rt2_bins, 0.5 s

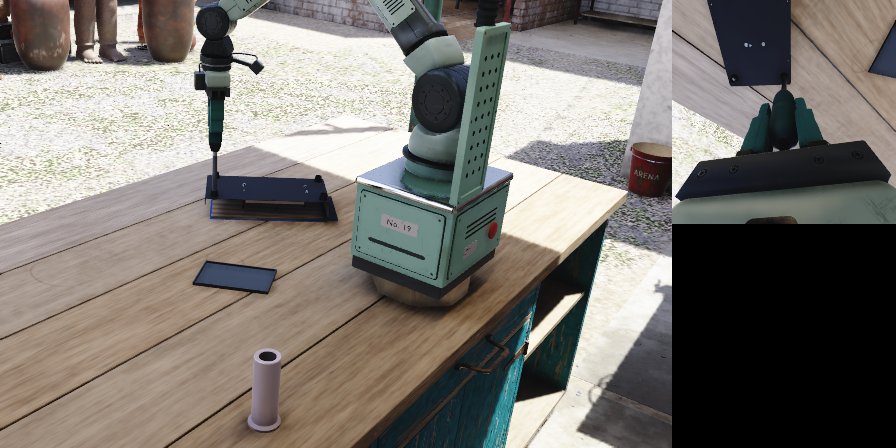R 518 55 985, -1 0 -100, -77 64 0, 30. Camera -594 1245 1478, 50 -77 -40, -82 -57 8

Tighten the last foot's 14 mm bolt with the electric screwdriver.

0 127 128 127 128 128 128 255
